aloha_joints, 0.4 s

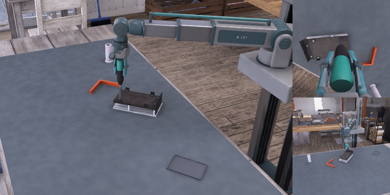R joints 25 92 131 131 1 -91 110, 709 -301 213, 4 1 -100, 71 -70 2, 34. Torso joints 680. Base. Camera 1311 1209 1097, -37 -76 -54, -90 43 2
[0.434, 1.612, 0.131, 0.131, 0.020, -1.593, 1.916, 0.36, 0.680, 0.000, 0.000, 0.000]

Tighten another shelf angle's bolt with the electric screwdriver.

[0.435, 1.604, 0.132, 0.132, 0.022, -1.594, 1.916, 0.00, 0.680, 0.000, 0.000, 0.000]
